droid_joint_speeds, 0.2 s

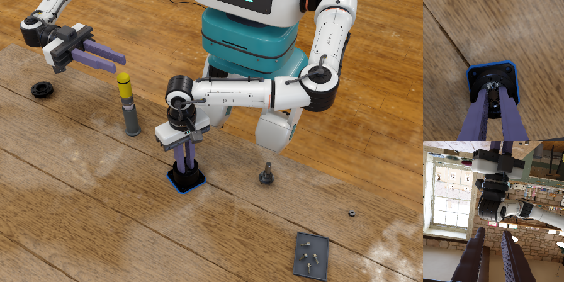R joints 67 60 -68 87 -12 66 -89, 490 -139 320, 0 100 0, -100 0 0, 26. L joints 80 16 -89 81 81 -87 -51, 494 45 53, 0 0 -100, 90 -44 0, 17. Torso joints 317. Base. Camera 1085 457 945, -58 -33 -74, -49 87 0

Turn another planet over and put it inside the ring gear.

[0.00, 0.00, 0.00, -0.01, 0.00, 0.00, 0.00, 0.80, 0.05, -0.01, 0.04, 0.00, 0.04, -0.06, 0.00, 0.87, 0.000, 0.000, 0.000, 0.00]
